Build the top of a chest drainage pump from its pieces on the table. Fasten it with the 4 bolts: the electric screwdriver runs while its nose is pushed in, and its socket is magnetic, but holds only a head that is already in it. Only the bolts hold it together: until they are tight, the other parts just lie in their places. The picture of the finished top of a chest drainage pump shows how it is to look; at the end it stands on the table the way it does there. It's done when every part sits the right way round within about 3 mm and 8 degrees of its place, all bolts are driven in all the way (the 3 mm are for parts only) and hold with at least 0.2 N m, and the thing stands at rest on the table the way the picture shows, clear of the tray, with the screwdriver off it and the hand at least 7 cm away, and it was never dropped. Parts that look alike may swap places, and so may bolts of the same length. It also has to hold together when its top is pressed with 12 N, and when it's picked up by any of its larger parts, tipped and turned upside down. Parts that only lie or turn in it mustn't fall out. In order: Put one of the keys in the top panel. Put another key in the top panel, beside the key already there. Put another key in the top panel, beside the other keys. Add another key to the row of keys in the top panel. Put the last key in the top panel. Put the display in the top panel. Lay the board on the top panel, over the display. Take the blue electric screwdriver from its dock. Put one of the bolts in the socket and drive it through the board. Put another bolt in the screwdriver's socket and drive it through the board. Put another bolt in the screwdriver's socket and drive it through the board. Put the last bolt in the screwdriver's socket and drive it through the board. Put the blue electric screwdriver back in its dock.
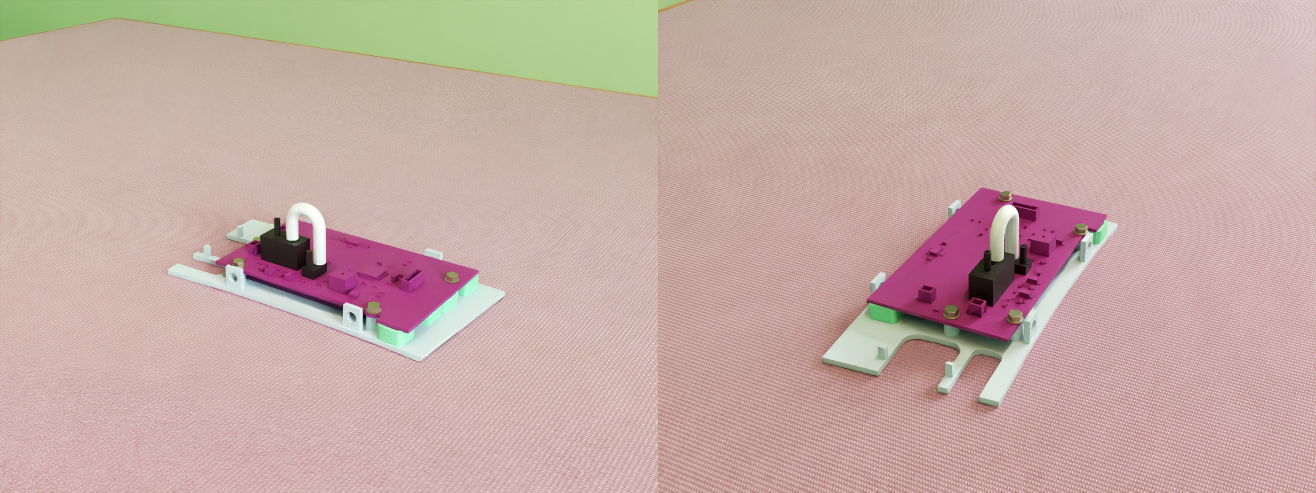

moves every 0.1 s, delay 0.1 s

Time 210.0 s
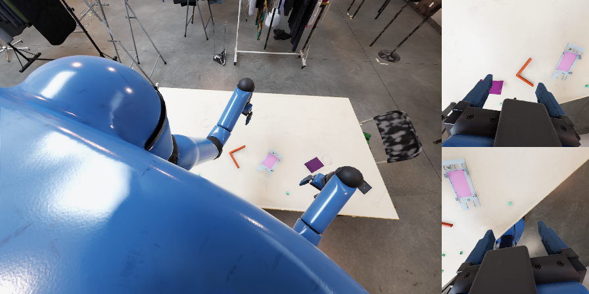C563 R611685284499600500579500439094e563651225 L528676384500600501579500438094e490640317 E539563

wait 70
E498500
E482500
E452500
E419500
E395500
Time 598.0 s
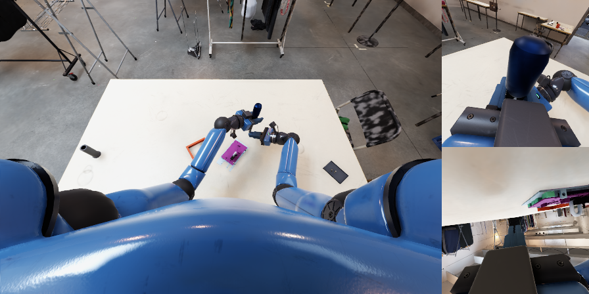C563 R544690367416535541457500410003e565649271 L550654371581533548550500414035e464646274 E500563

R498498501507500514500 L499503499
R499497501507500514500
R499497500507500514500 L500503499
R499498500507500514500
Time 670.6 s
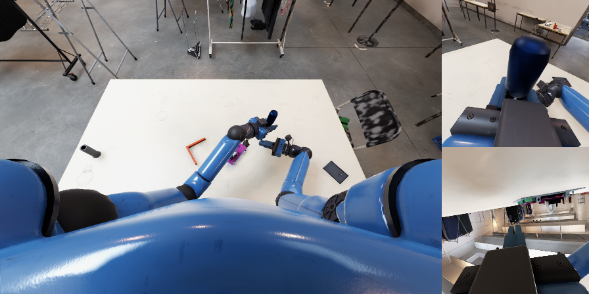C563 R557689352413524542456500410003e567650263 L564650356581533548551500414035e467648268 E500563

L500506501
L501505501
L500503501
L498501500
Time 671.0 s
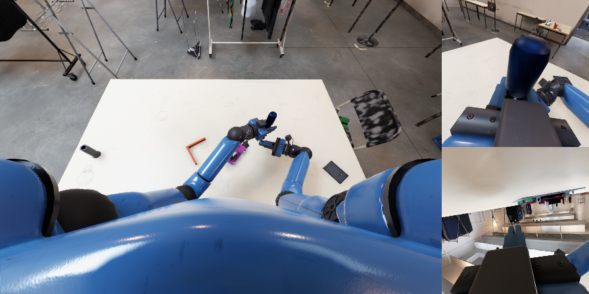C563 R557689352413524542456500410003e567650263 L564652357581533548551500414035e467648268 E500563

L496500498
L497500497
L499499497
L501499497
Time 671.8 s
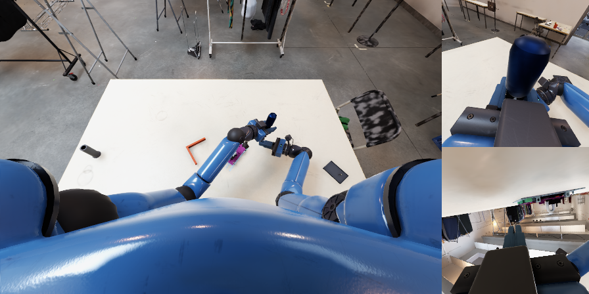C563 R557689352413524542456500410003e567650263 L564653356581533548551500414035e466648268 E500563

L498500501
L497500500
L496499499
L497499498
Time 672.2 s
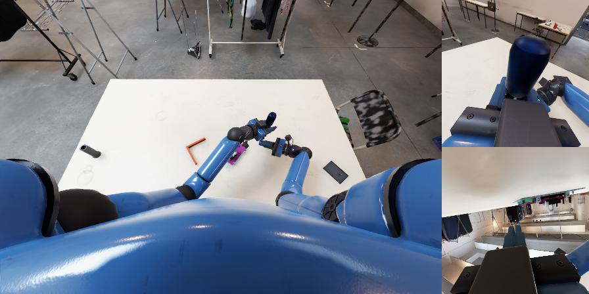C563 R557689352413524542456500410003e567650263 L564653357581533548551500414035e466648268 E500563

L499499497
L501499498
L502500499
L502500500
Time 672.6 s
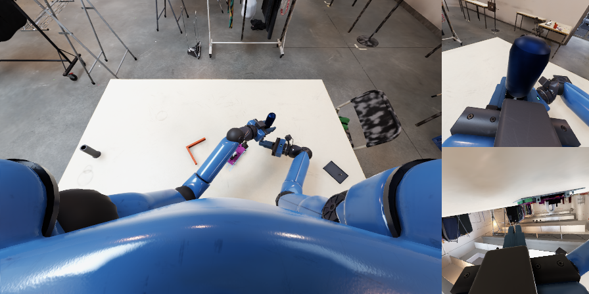C563 R557689352413524542456500410003e567650263 L564653356581533548551500414035e466648267 E500563

hold
L500499501
L499499501
hold
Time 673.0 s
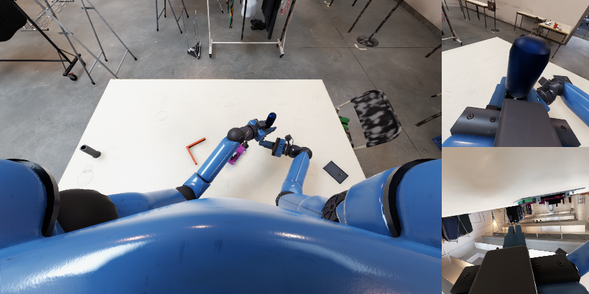C563 R557689352413524542456500410003e567650263 L564653356581533548551500414035e466648268 E500563

hold
hold
hold
L500499499
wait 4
L500500499
L500501499
R500499500501500502500 L500503499
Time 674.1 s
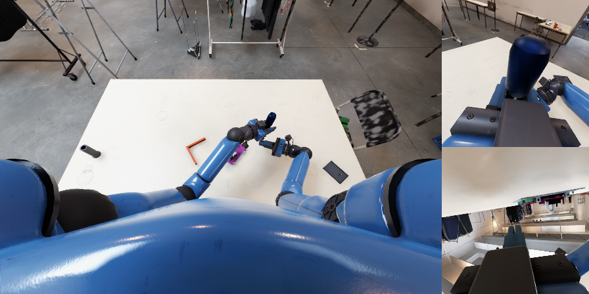C563 R557689352413524542456500410003e567650263 L564653356581533548551500414035e466648268 E500563

R500499500502500504500 L500503499
R500498500503500507500 L501503499
R499497500504500509500 L501503500
R499497501505500509500 L500503500
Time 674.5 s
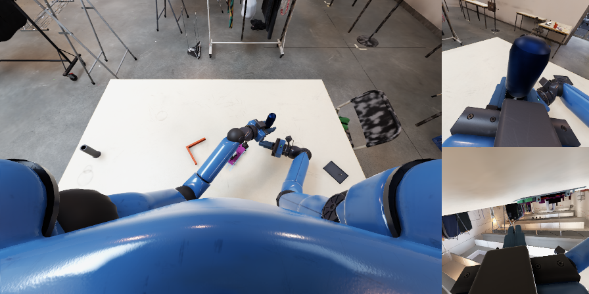C563 R557689352411517543456500410003e568650265 L564654356581533548551500414035e466648268 E500563

R499497500505500508500 L500503499
R498497500505500509500
R498497500504500508500 L500503499
L500503500
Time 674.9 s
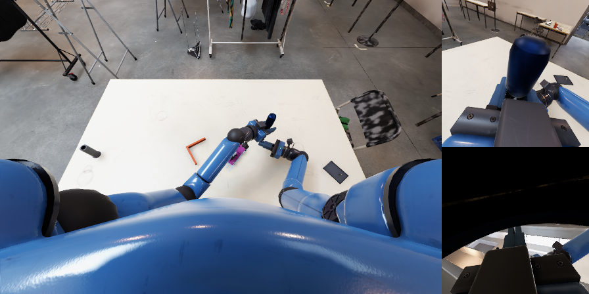C563 R556689353410502544456500410003e571648269 L564654356581533548551500414035e466648268 E500563

L500503500
L500503500
hold
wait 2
L499501499
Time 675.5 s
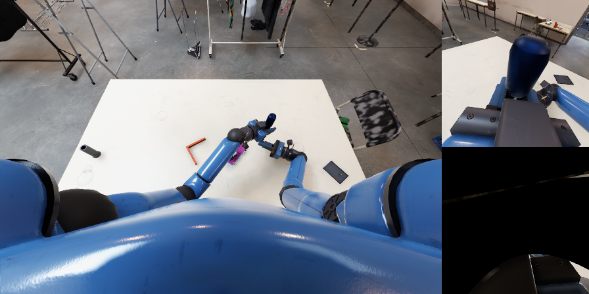C563 R556689353410501544456500410003e571648269 L564654356581533548551500414035e466648268 E500563

L499500499
L499500500
L500500500
hold
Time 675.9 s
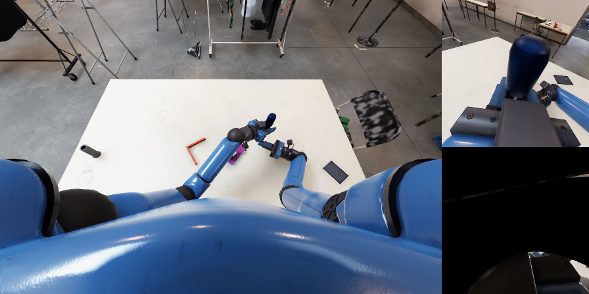C563 R556689353410501544456500410003e571648269 L564654356581533548551500414035e466648268 E500563

hold
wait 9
L499499500
L499496500
L499493500
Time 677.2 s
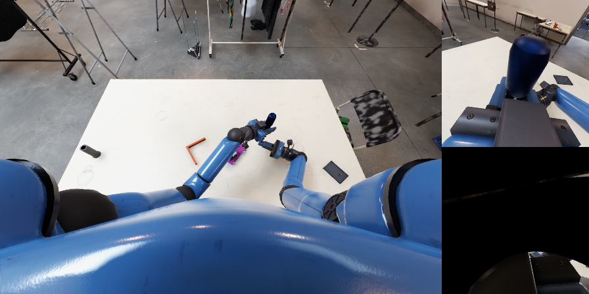C563 R556689353410501544456500410003e571648269 L564653356581533548551500414035e466648268 E500563

R500499500500500501500 L499491500
L499491500
R500501499
hold
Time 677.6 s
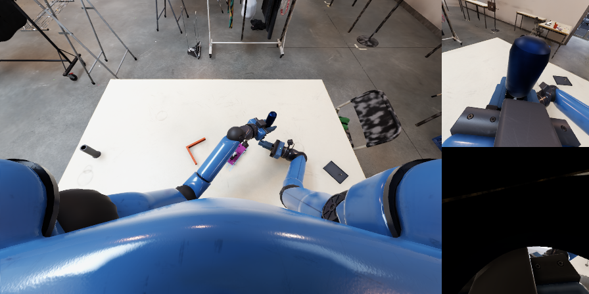C563 R556689353410500544456500410003e571648269 L564651356581533548551500414035e466648268 E500563

hold
hold
hold
hold
hold
hold
hold
hold
hold
hold
R500499500
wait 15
R500500499499500497500
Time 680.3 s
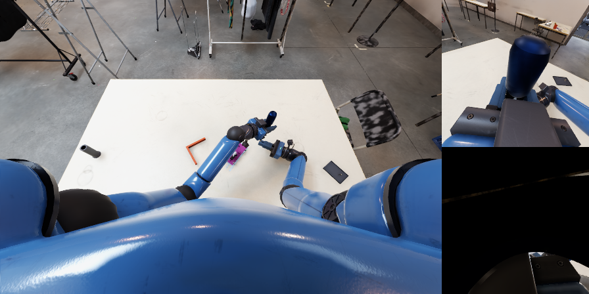C563 R556689353410500544456500410003e571648269 L564650356581533548551500414035e466648268 E500563

R501500499496500492500
R501500499495500488500
R501500499494500488500
R501499499496500491500
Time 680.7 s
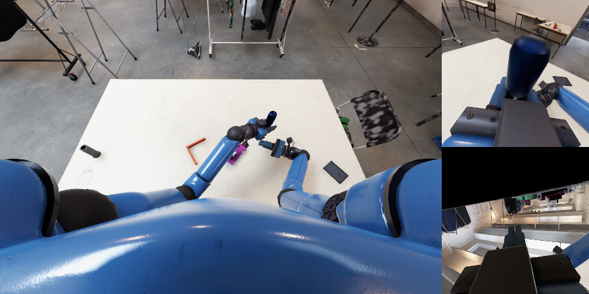C563 R557689353411517543456500410003e568650265 L564650356581533548551500414035e466648268 E500563

hold
hold
hold
hold
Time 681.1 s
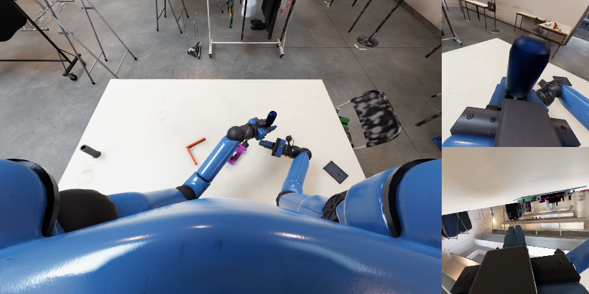C563 R557689352412520543456501410003e567650264 L564651356581533548551500414035e466648268 E500563

hold
R500499500499500500500
hold
hold
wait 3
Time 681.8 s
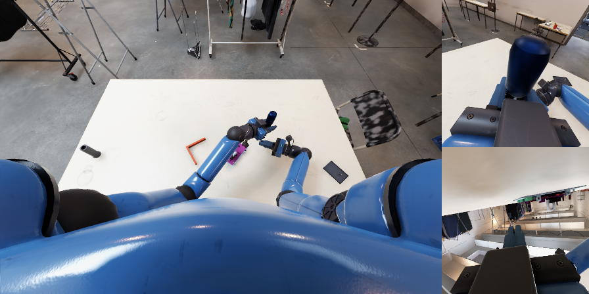C563 R557689352412521543456500410003e567650264 L564650356581533548551500414035e466648268 E500563

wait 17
L500500499
L501502499
L502503500
L502504501
L500504501
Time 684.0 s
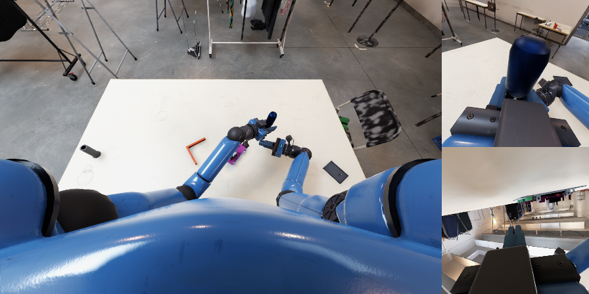C563 R557689352412521543456500410003e567650264 L564652357581533548551500414035e467648268 E500563

L498503501
L497501500
L497500498
L498500497
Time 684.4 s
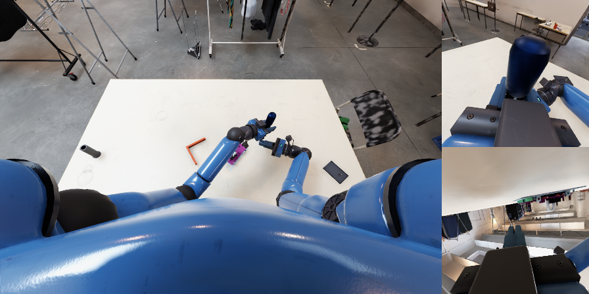C563 R557689352412521543456500410003e567650264 L564653357581533548551500414035e466648268 E500563

R500499499 L500500497
L502500497
L503500498
L502500500
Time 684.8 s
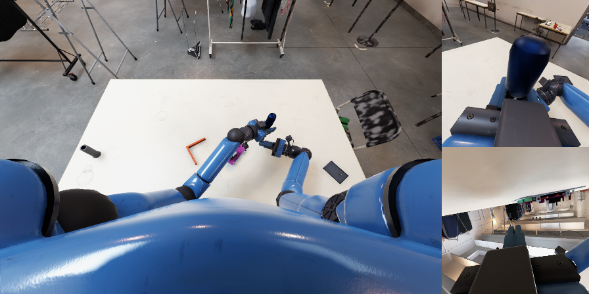C563 R557689352412521543456500410003e567650264 L564653356581533548551501414035e466648267 E500563

L501499502
L500499502
L499499502
L499499500
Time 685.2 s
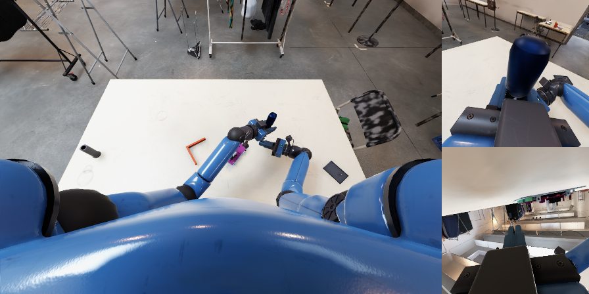C563 R557689352412521543456500410003e567650264 L564653357581534548551500414035e467648268 E500563

L498499499
L499499498
L499500498
L501500498
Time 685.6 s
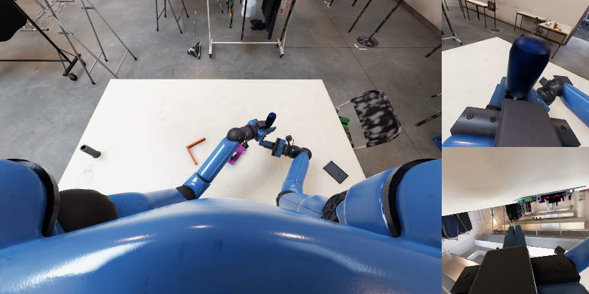C563 R557689352412521543457500410003e567650264 L564653356581533548551500414035e466648268 E500563

L502500499
hold
L501499501
L500499501
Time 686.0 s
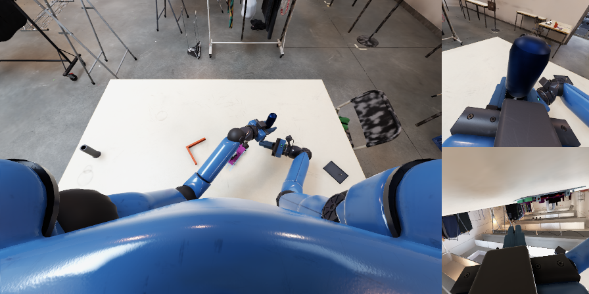C563 R557689352412521543456500410003e567650264 L564653356581534548551500414035e466648268 E500563

L499499501
hold
hold
L500499499
hold
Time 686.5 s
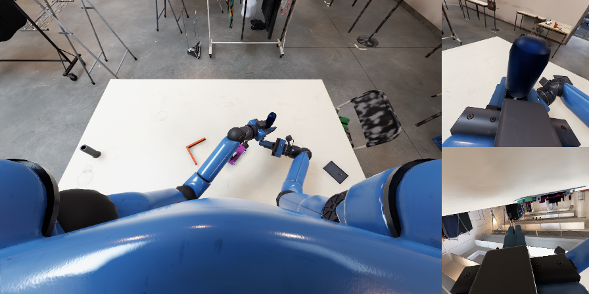C563 R557689352412521543456500410003e567650264 L564653357581534548551500414035e466648268 E500563

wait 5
L500501500
hold
R499499500501500502500 L501502499
R499499500502500504500 L501503499
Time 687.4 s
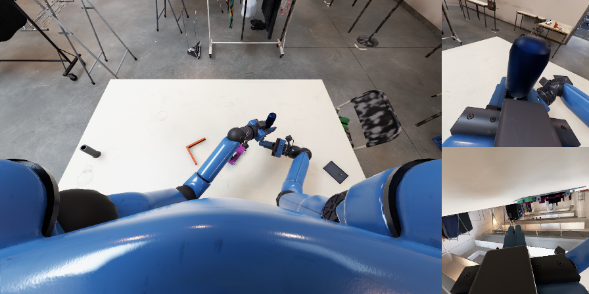C563 R557689352412520543456500410003e567650264 L564654356581534548551500414035e466648268 E500563

R499498500503499505500
R499497500504499507500 L501502499
R498498500504500508500
R498498500504500508500 L500502499
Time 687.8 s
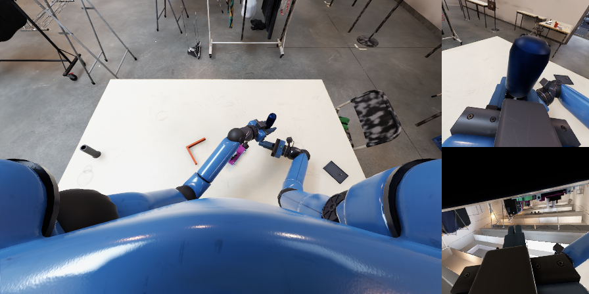C563 R557690352410510543457500410002e569649267 L564654356581534548551500414035e466648268 E500563

R499497500504500507500 L500502500
R499497500504500506500 L500502500
R500498500502500504500
R500498500 L500502500
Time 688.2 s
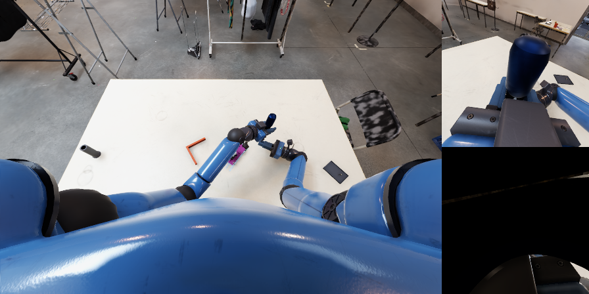C563 R556689353410500543457500410003e571648270 L564654356581533548551500414035e466648268 E500563

hold
L499502499
R500498499501500501500
L500502499
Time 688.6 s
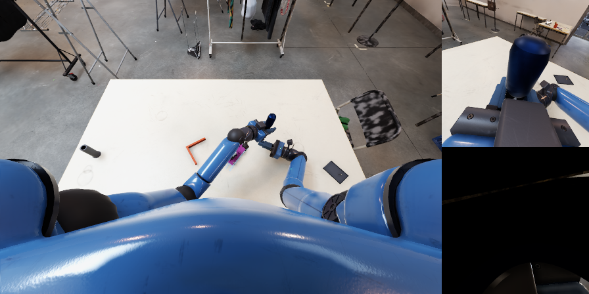C563 R556689353410500543457500410003e571648270 L564655356581533548551500414035e466648268 E500563

L500500500
L500499500
L499499500
L499499500
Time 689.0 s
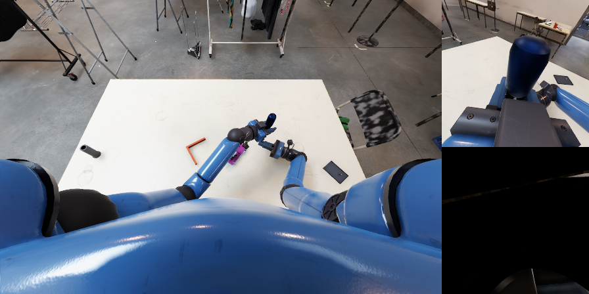C563 R557689353410500543457500410003e571648270 L564654356581533548551500414035e466648268 E500563

hold
hold
hold
hold
R500498499
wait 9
L500502499
hold
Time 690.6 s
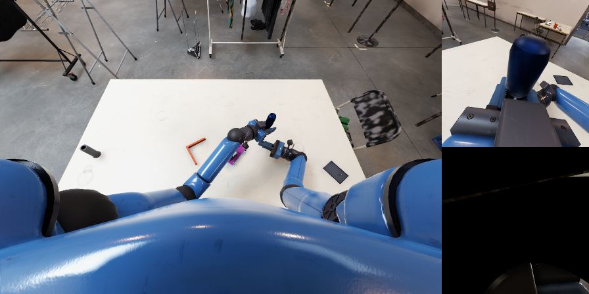C563 R556689353410500544456500410003e571648270 L564654356581533548551500414035e466648268 E500563

L500502499
L500503500
hold
hold
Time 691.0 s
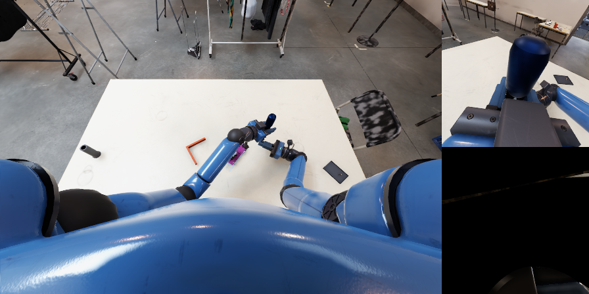C563 R557689353410500544456500410003e571648270 L564655356581533548551500414035e466648268 E500563

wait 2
L499500499
L499499499
L499499499
hold
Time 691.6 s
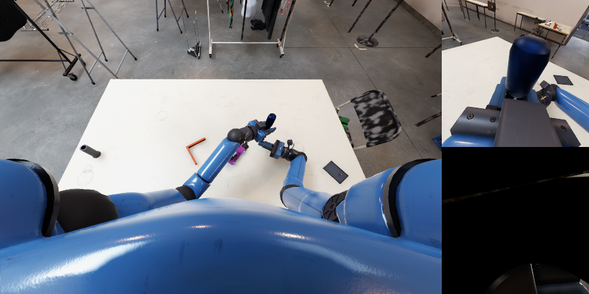C563 R556689353410500543457500410003e571648270 L564654356581533548551500414035e466648268 E500563

L500500500
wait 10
L499499499
L500498499
L500499500
L500499501
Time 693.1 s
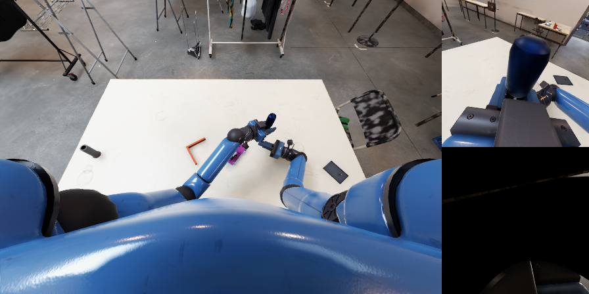C563 R556689353410500543457500410003e571648270 L564654356581533548551500414035e466648268 E500563

L499500501
L498500500
L498500498
L499500498
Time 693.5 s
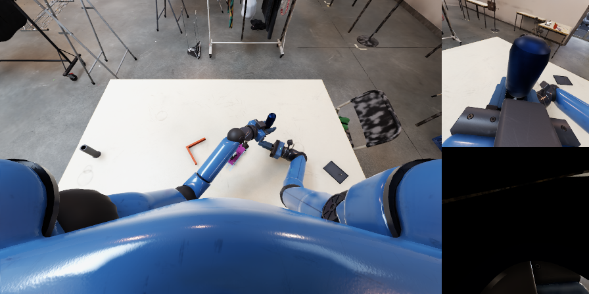C563 R556689353410500543457500410003e571648270 L564654356581533548551499414035e466648267 E500563

L501500498
L502500499
L502500500
L501500501
